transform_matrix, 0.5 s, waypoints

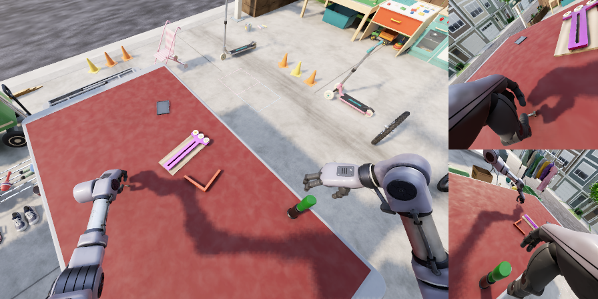R 433 -315 1047, 0 1 -100, 37 93 0, 72, tips 15 3 124, 24 90 125, 5 90 125, -11 40 66, -27 38 59. L 562 483 783, 0 -1 -100, -100 -10 0, 5, tips 15 -32 108, 22 -61 110, 5 -44 74, -11 -40 66, -27 -38 60. Base. Head 0 58. Camera 229 0 1627, 53 0 -85, 0 -100 0
right matrix: -0.930 0.369 -0.004 0.433 0.368 0.930 0.005 -0.315 0.005 0.004 -1.000 1.047; gripper: 0.072; thumb: 0.015 0.003 0.124; index: 0.024 0.090 0.125; middle: 0.005 0.090 0.125; ring: -0.011 0.040 0.066; little: -0.027 0.038 0.059
left matrix: 0.097 -0.995 0.000 0.562 -0.995 -0.097 -0.008 0.483 0.008 0.001 -1.000 0.783; gripper: 0.005; thumb: 0.015 -0.032 0.108; index: 0.022 -0.061 0.110; middle: 0.005 -0.044 0.074; ring: -0.011 -0.040 0.066; little: -0.027 -0.038 0.060
base: 0.000 0.000 0.000
head: -0.001 1.012

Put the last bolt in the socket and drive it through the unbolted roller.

right matrix: -0.930 0.369 -0.003 0.433 0.369 0.930 0.006 -0.314 0.006 0.005 -1.000 1.047; index: 0.025 0.090 0.125
left matrix: 0.098 -0.995 0.001 0.561 -0.995 -0.098 -0.006 0.482 0.006 0.000 -1.000 0.754; thumb: 0.015 -0.032 0.109; index: 0.022 -0.061 0.111
head: 0.001 1.012
